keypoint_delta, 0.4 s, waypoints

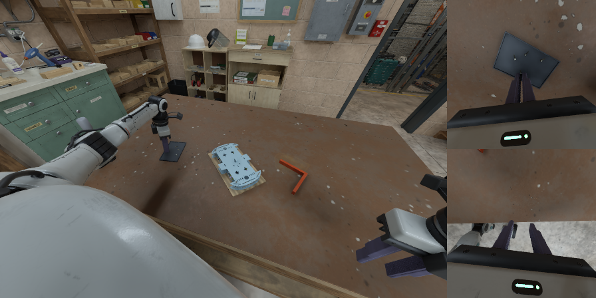R 344 414 71, 0 100 0, 88 0 -47, 44. L -303 540 578, -12 99 0, 46 6 -89, 6. Base. Head 33 43. Camera 557, 0 68 73, 100 0 0

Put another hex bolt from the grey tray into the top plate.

R499500501 L504476494506500510509500498 B500500500
